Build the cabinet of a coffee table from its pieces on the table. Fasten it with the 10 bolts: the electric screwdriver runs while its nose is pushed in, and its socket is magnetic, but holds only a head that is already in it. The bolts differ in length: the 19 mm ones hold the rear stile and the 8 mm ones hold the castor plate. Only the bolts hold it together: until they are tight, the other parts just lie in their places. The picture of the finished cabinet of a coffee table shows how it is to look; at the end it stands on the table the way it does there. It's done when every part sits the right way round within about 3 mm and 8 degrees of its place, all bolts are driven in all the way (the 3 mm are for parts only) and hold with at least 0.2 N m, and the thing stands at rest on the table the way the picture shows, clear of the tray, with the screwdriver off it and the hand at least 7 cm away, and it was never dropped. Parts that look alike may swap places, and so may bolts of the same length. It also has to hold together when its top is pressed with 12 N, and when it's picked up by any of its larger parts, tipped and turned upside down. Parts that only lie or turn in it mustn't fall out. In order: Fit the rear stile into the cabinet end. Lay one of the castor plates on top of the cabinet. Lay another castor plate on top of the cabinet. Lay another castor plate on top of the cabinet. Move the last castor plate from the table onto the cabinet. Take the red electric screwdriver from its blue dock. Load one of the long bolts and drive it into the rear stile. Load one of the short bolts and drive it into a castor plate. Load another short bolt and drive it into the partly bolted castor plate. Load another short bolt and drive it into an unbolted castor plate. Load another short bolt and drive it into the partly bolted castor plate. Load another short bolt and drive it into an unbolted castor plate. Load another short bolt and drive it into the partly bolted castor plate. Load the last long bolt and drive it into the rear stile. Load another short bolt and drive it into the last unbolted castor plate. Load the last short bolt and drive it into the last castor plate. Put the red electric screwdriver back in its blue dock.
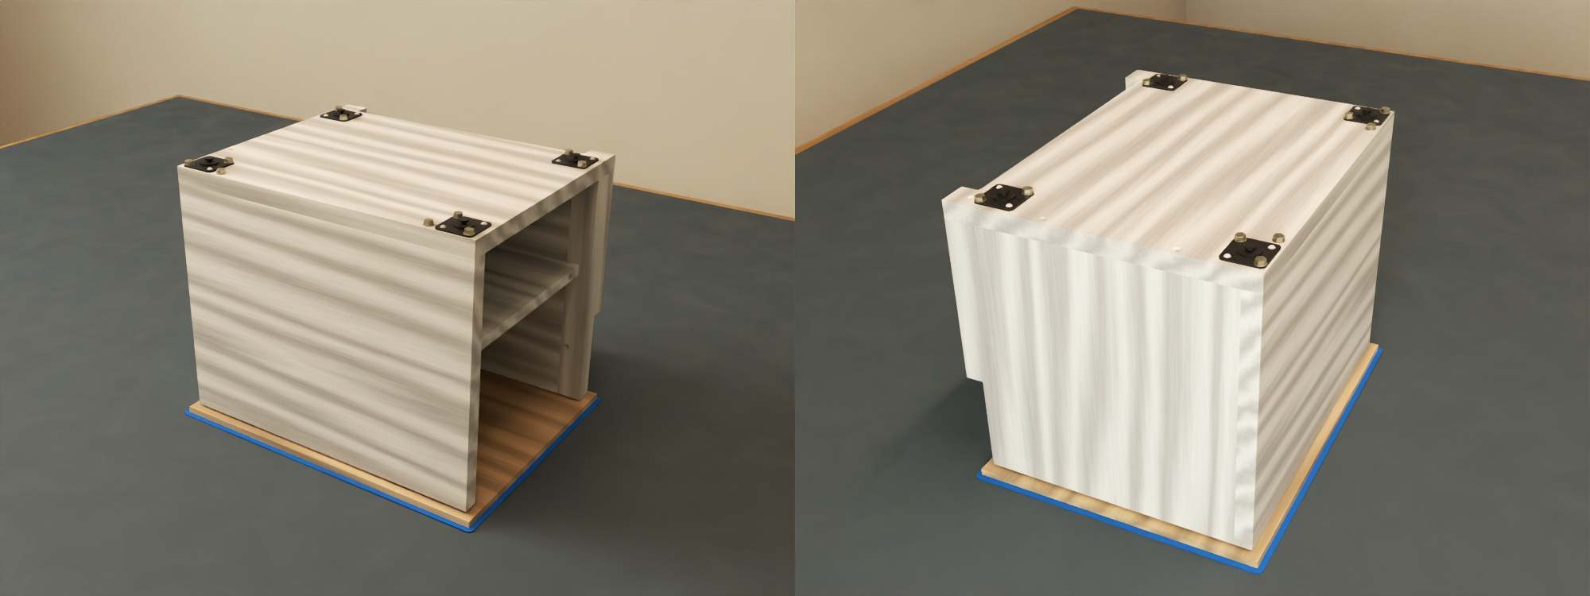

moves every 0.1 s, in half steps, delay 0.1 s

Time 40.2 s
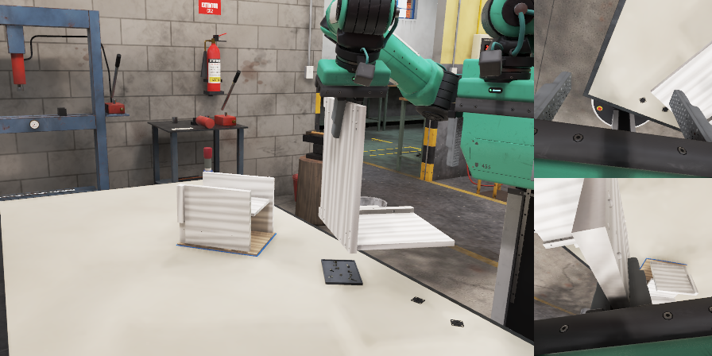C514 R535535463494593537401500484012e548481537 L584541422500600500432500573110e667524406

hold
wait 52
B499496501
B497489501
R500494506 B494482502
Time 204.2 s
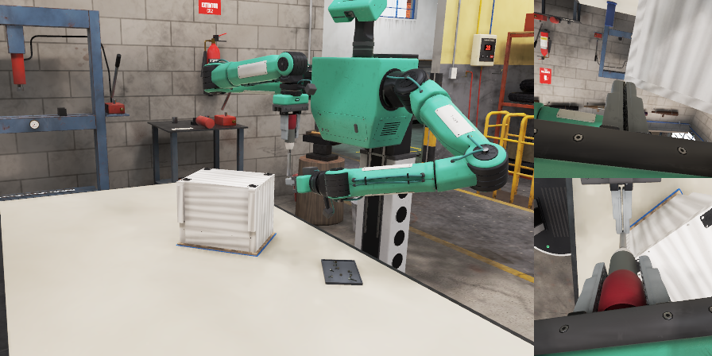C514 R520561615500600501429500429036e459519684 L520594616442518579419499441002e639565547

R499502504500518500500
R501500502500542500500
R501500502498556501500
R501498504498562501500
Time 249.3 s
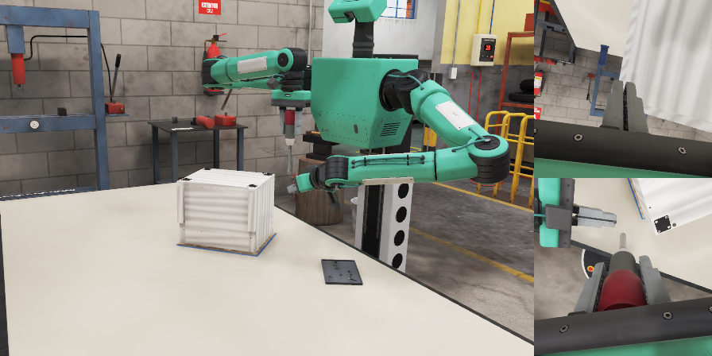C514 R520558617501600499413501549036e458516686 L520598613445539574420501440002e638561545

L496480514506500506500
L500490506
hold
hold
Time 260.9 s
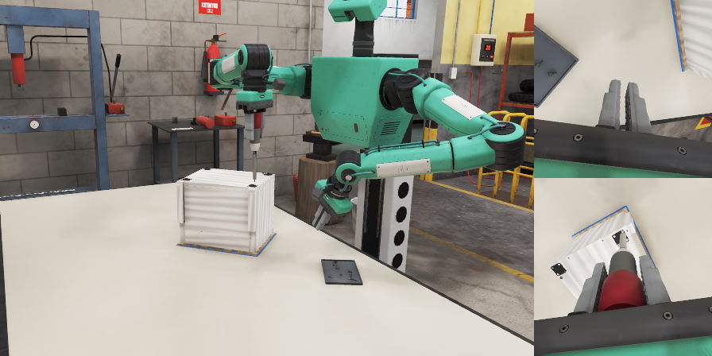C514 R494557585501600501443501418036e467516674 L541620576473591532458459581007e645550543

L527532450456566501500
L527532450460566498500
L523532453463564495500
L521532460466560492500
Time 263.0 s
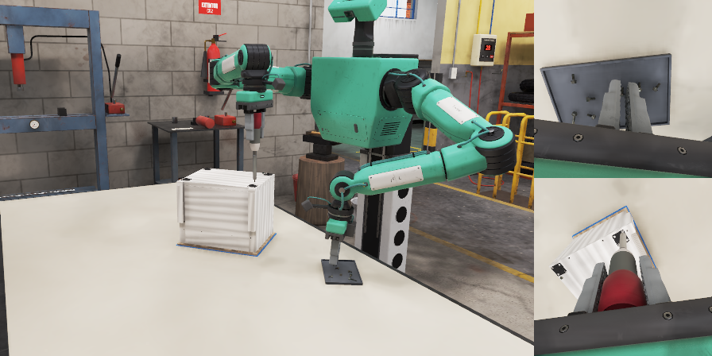C514 R494557585501600500443501418036e467515674 L549637560493600502532501595007e640553543

hold
hold
hold
hold
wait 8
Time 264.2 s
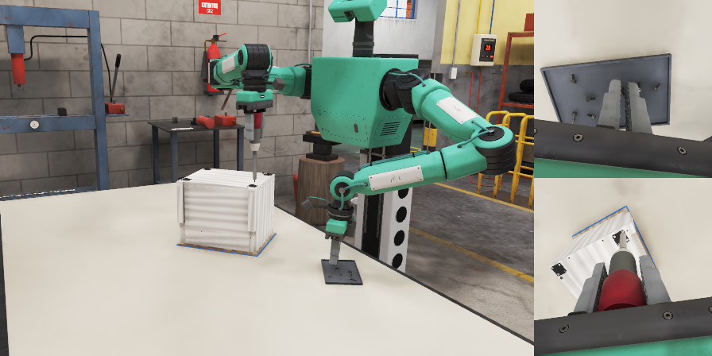C514 R494557585501600500443501418036e467515674 L549637560493600502532501595007e640553543

hold
hold
hold
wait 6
R501498504
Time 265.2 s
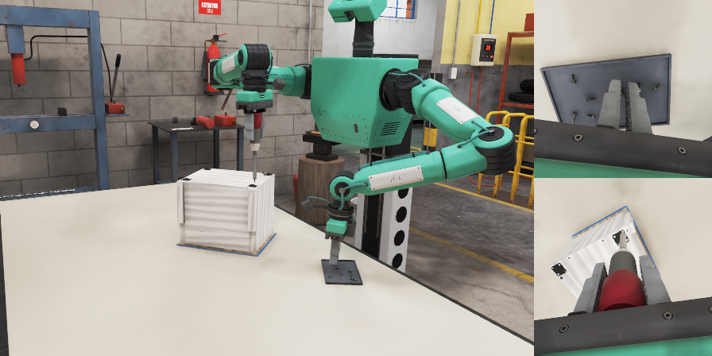C514 R494557585501600500443501418036e467515674 L549637560493600502532501595007e640553543

R501504504
R501510502
R501512502
R501510502
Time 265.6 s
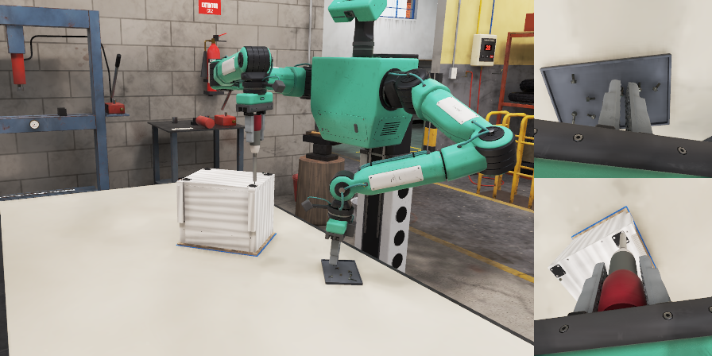C514 R494559585501600501443501418036e467516674 L549637560493600502532501595007e640553543

R501508504
R501508504
hold
hold
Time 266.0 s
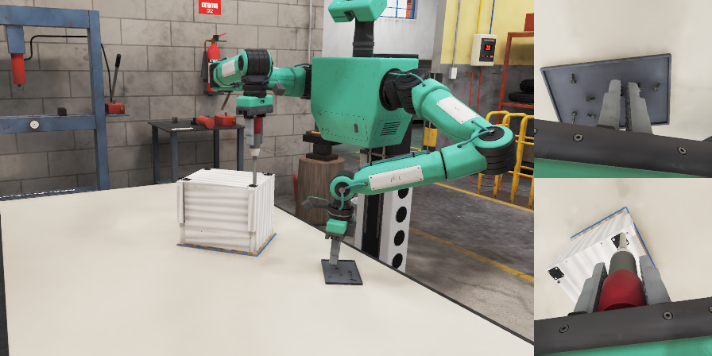C514 R494560585501600500443501418036e466517674 L549637560493600502532501595007e640553543

hold
hold
hold
R499498504
R500492506
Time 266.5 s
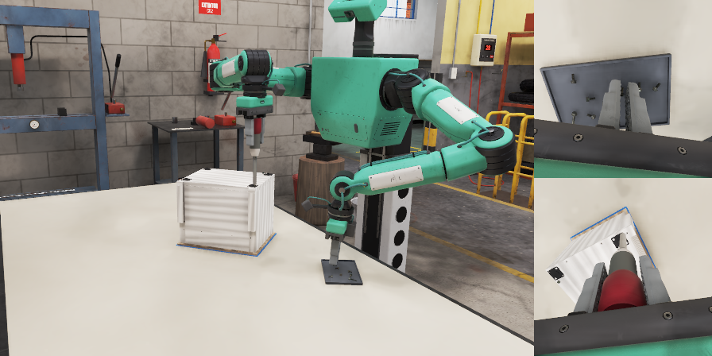C514 R494560585501600500443501418036e466517674 L549637560493600502532501595007e640553543

hold
hold
R501500504
R501504504
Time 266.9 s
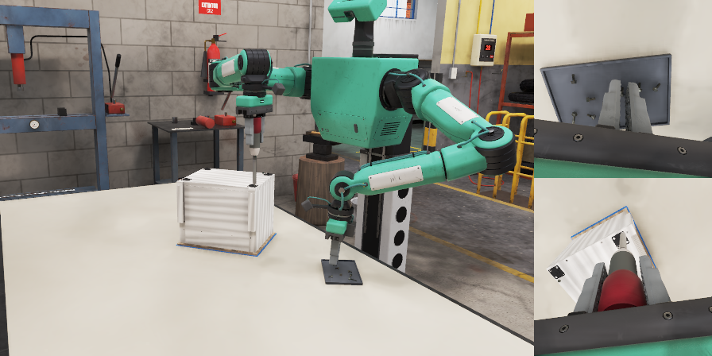C514 R494560585501600500443501418036e466517674 L549637560493600502532501595007e640553543

R501504504
hold
hold
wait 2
R501500504
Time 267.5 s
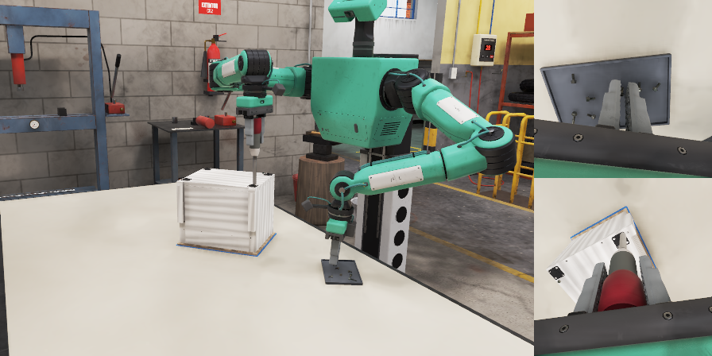C514 R494560585501600500443501418036e466517674 L549637560493600502532501595007e640553543

R502496506
R502490506
R499482504
R499478504
R499482504
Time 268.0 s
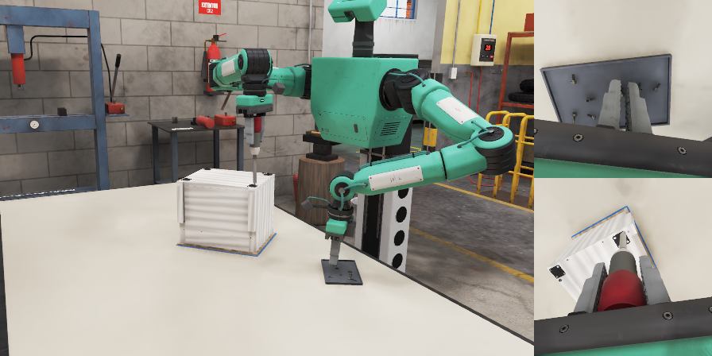C514 R494559586501600501443501418036e466516674 L549637560493600502532501595007e640553543

R499488504
R499492504
L501498502
hold
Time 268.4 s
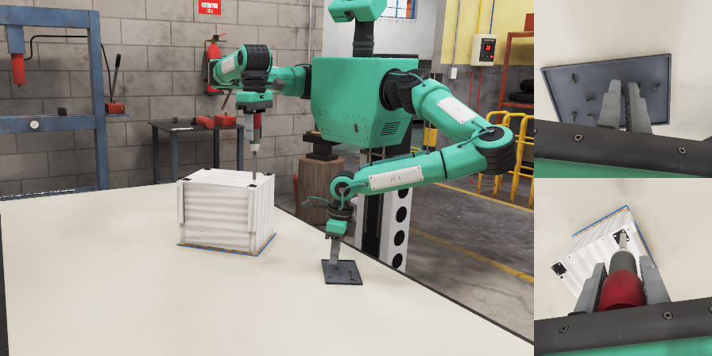C514 R494557586501600500443501418036e466516675 L549637560493600502532501595007e640553543

hold
hold
hold
hold
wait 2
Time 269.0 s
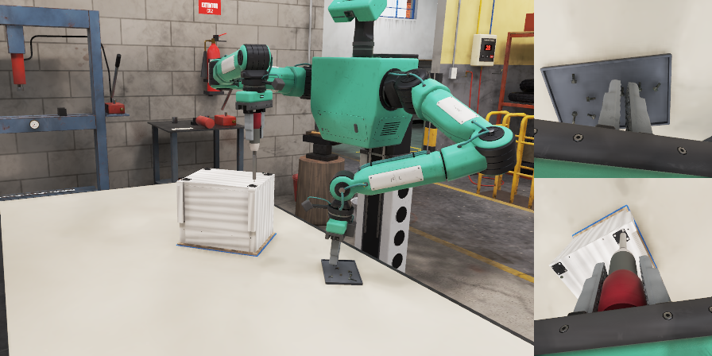C514 R494557586501600500443501418036e466515675 L549637560493600502532501595007e640553543

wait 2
R502502501
R504508499
R504512499
R501510502
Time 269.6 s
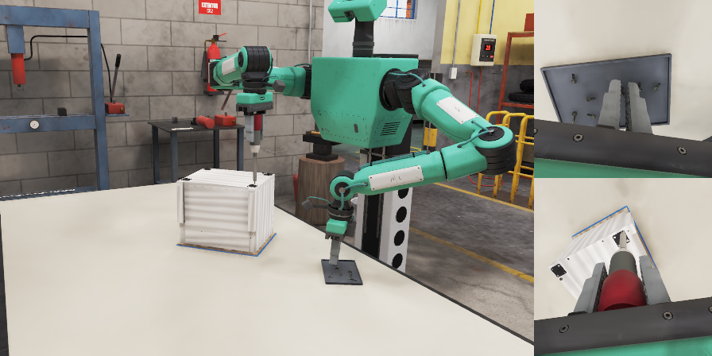C514 R494558585501600501443501418036e466516674 L549637560493600502532501595007e640553543

R499508504
R499508504
R501504504
hold
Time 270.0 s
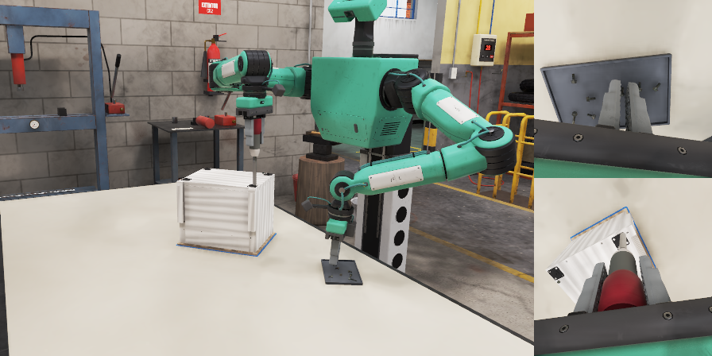C514 R494561585501600500443501418036e466518674 L549637560493600502532501595007e640553543

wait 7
R501498504
R501500504
R499500504
R499500504
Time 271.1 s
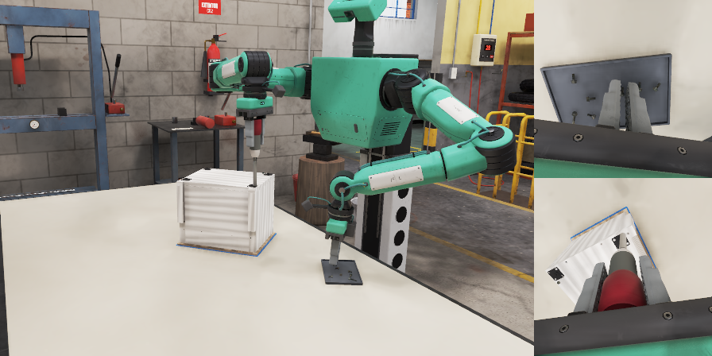C514 R494561585501600500443501418036e466518674 L549637560493600502532501595007e640553543

hold
hold
hold
hold
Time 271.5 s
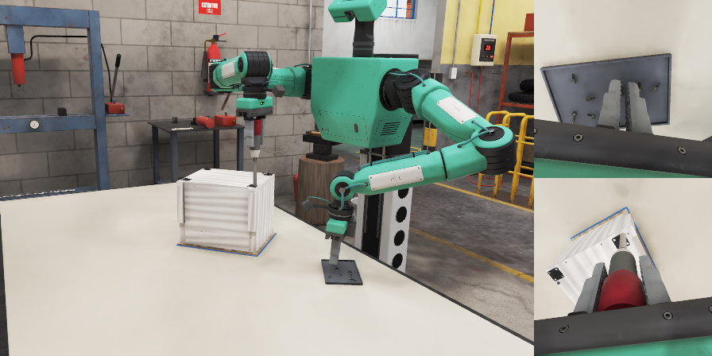C514 R494561585501600500443501418036e466518674 L549637560493600502532501595007e640553543

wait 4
R499504504
R499506504
hold
hold
hold
